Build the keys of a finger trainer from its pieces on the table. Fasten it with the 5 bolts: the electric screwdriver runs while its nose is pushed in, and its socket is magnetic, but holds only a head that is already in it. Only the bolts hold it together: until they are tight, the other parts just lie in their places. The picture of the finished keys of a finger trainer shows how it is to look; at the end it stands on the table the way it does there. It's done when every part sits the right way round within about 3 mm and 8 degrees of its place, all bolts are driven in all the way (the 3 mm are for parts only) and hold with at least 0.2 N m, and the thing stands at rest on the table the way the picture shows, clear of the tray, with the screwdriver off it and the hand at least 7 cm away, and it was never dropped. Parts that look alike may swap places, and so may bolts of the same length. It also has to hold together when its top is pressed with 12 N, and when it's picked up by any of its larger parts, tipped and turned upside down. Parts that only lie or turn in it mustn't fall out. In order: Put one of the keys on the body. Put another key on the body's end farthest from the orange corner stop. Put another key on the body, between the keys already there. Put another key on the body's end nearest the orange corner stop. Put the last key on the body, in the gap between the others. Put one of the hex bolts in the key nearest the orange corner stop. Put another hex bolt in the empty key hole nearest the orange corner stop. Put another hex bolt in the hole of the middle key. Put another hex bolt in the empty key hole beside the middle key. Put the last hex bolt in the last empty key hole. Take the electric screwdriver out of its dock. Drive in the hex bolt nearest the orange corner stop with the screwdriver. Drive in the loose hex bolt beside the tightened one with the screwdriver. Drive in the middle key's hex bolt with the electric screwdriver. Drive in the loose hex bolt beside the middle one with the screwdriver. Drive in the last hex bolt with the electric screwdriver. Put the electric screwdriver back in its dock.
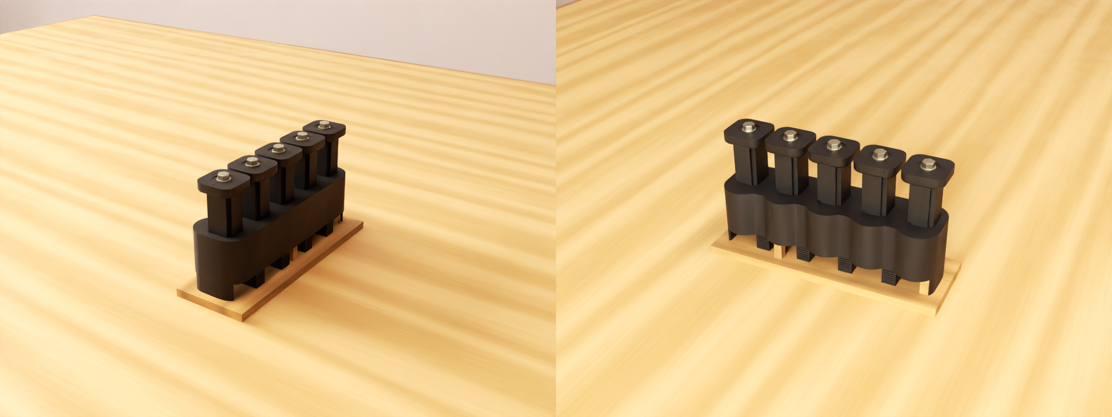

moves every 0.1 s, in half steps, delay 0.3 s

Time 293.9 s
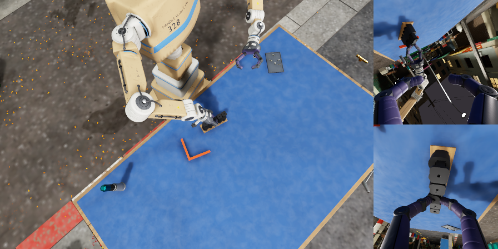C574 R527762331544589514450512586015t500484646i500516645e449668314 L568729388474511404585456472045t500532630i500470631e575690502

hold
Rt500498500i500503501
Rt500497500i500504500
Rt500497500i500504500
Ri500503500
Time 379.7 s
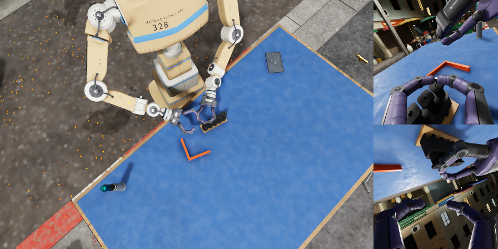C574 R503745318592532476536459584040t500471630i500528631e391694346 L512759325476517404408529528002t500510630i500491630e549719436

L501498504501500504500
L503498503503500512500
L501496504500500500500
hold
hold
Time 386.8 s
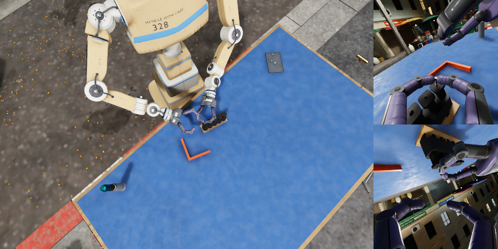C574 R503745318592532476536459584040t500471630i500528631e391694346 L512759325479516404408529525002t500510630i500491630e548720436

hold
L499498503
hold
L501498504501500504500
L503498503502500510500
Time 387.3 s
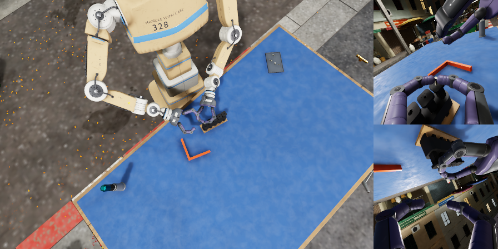C574 R503745318592532476536459584040t500471630i500528631e391694346 L512760324480516403408530524002t500510630i500491630e547720436

L503498503503500514500
L503498501505500517500
L503498501504500520500
L503498503503500518500
L503498503504500516500
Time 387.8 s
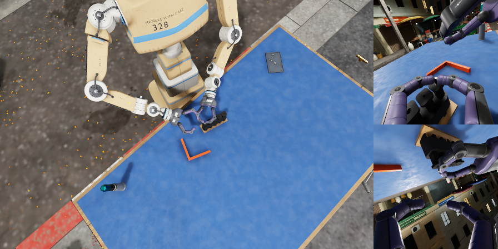C574 R503745318592532476536459584040t500471630i500528631e391694346 L512760324478517404406522525002t500510630i500491630e547720436

L499496503498500494500
Li500504498
hold
hold
hold
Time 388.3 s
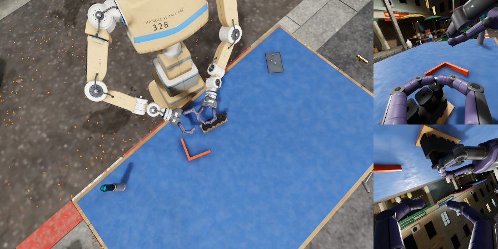C574 R503745318592532476536459584040t500471630i500528631e391694346 L512760324477516404404515525002t500510630i500491630e547720437

hold
hold
hold
hold
hold
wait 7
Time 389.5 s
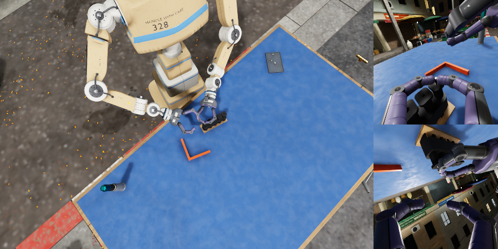C574 R503745318592532476536459584040t500471630i500528631e391694346 L512760324478516404404516525002t500510630i500491630e547720436

hold
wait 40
L503496503
L504496505
L504496505
L503498503i500502499
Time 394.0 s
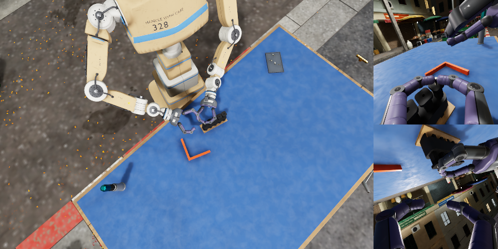C574 R503745318592532476536459584040t500471630i500528631e391694346 L512760324478516404404516525002t500510630i500491630e547720436

Lt500499500i500501500
L501496504t500502500i500498500
Lt500504500i500496500
Lt500505500i500495500
hold
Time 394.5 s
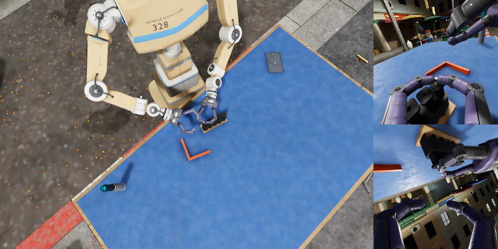C574 R503745318592532476536459584040t500471630i500528631e391694346 L513760324478516404404516525002t500510630i500491631e548720437

hold
L501496502
Li500499500
hold
hold
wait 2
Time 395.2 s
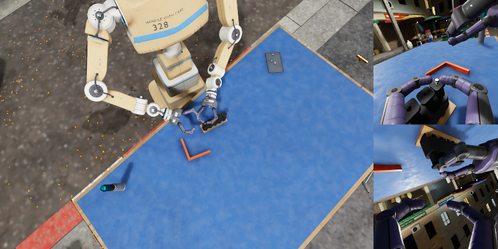C574 R503745318592532476536459584040t500471630i500528631e391694346 L513760324478516404404516525013t500515630i500486631e548720437

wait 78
L501496504
L500492506
L502484510501500497500
L506474515501502491500
L511466517501504480500
L517458521502508467500
L521454526503512454500e573460499
L526454528505516442500
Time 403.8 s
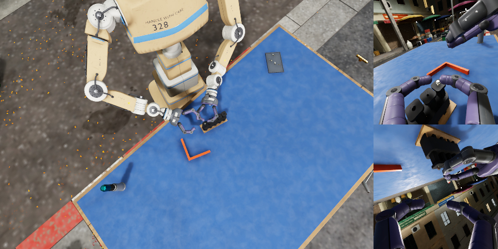C574 R503745318592532476536459584040t500471630i500528631e391694346 L514756326478518404406520526013t500515630i500486631e552720438

L531460531505518436500
L536466535503522432500
L540472540503524432500e563438501
L543478543505526431500
L547482548506528433500
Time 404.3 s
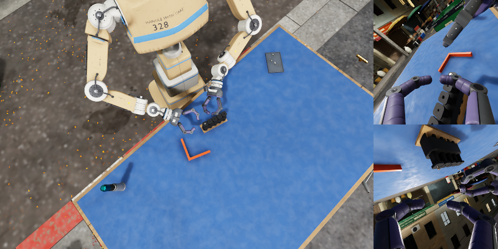C574 R503745318592532476536459584040t500471630i500528631e391694346 L520746333478532408430561538013t500515630i500486631e570710439

L549484552506530435500
L553486557506532435500e549430521
L558488559507536437500
L563492561507538437500
L564496565508538439500
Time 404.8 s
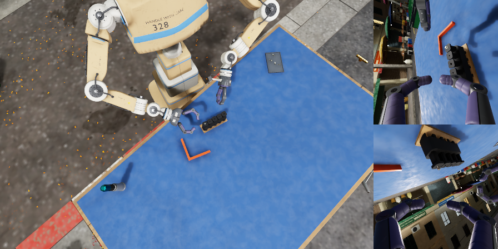C574 R503745318592532476536459584040t500471630i500528631e391694346 L533742346481549415490585551013t500515630i500485631e586694443

L567498566509540442500
L570502569509544442500e528444549
L569506570510544444500
L571506571510546444500
L571508571511548446500
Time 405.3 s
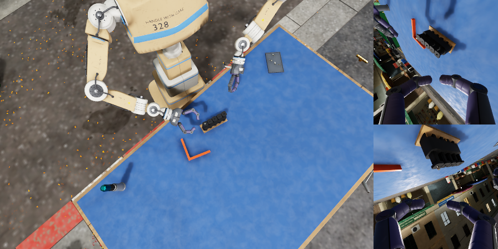C574 R503745318592532476536459584040t500471630i500528631e391694346 L550742364485564425554569548013t500515630i500485631e597678454

L571512571512550448500
L570514569513552452500
L571516571514552454500
L570516569512554454500
L570516569513556456500e500482539
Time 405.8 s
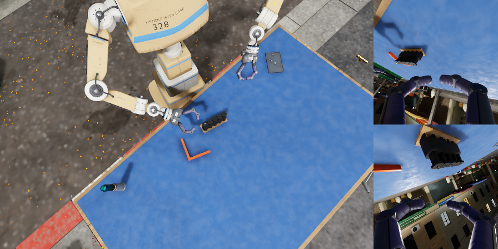C574 R503745318592532476536459584040t500471630i500528631e391694346 L570745383489577437594528518013t500515630i500485631e601668470

L568516568513556458500
L564514563512556461500
L562518564515558462500
L564522563516560464500
L560524560515560466500
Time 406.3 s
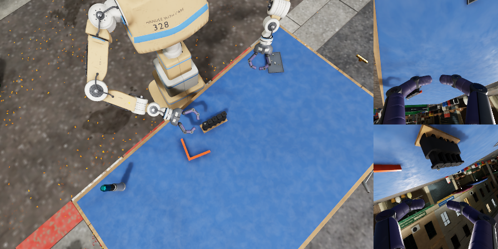C574 R503745318592532476536459584040t500471630i500528631e391694346 L590750401493587450594489468013t500515630i500485631e602664484

L558528559517564467500
L554528554518564469500
L550528549517564472500
L544530545518564476500
L540530540519566477500
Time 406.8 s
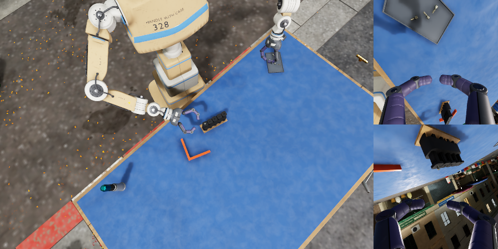C574 R503745318592532476536459584040t500471630i500528631e391694346 L607757418498594466554473420013t500515630i500485631e601663489

L536532537518566480500
L536536535519566482500e502516462
L530542531519564484500
L523546525518560486500
L518544519515550488500
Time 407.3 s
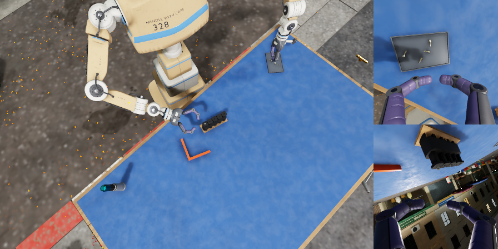C574 R503745318592532476536459584040t500471630i500528631e391694346 L619767429501598482492482402013t500515630i500485631e602664483

L511542513512538491500e497530465
L505536507507524495500
L500524504503510497500
L497514503
L496508501
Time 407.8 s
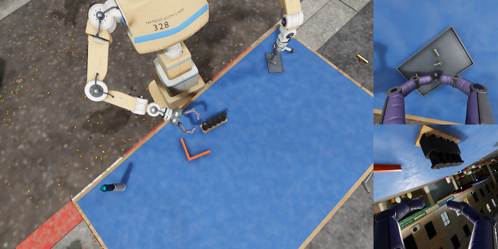C574 R503745318592532476536459584040t500471630i500528631e391694346 L625780434505600495448498415013t500515630i500485631e601670473

L497502499
hold
hold
hold
hold
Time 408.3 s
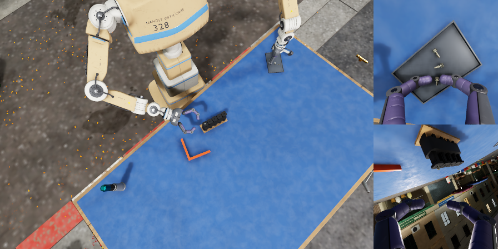C574 R503745318592532476536459584040t500471630i500528631e391694346 L625784434506600495446499416013t500515630i500485631e601673471

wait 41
L496498501
L494498502
L494498500
hold
hold
hold
hold
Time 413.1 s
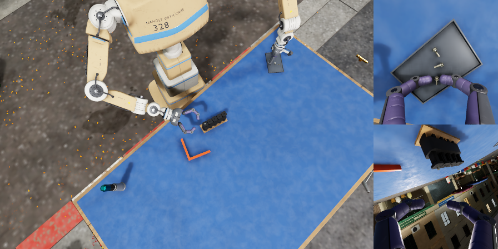C574 R503745318592532476536459584040t500471630i500528631e391694346 L624784434506600495446499416013t500515630i500485631e601673471

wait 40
Lt500497500i500503500
Lt500495500i500505500
Lt500495500i500505500
Lt500496500i500505500
Lt500501500i500501500
Lt500500499i500503498
Lt500499498i500503497
Lt500497498i500504498
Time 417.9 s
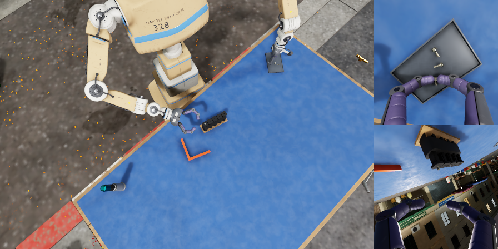C574 R503745318592532476536459584040t500471630i500528631e391694346 L624784434506600495446499416004t500510630i500490631e601673471

Li500503499
hold
hold
hold
hold
